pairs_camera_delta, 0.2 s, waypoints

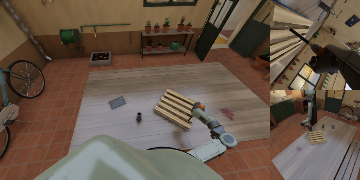R 460 97 729, 40 -66 64, -92 -27 30, 0, tips 44 76 123, 27 49 77, 7 48 77, -13 45 71. Base. Head 50 50. Camera 845, 0 -64 -77

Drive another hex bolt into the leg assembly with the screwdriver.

position x=-5 y=-6 z=-3 rotation rx=-0.5 ry=+1.0 rz=+1.2 thumb thumb_x=-1 thumb_y=+2 thumb_z=-1 index index_x=+1 index_y=+7 index_z=-7 middle middle_x=-1 middle_y=+6 middle_z=-3 ring ring_x=+0 ring_y=+1 ring_z=-3 | base forward=+0 left=+0 turn_left=+0.0 | head pan=-0.2 tilt=+0.0
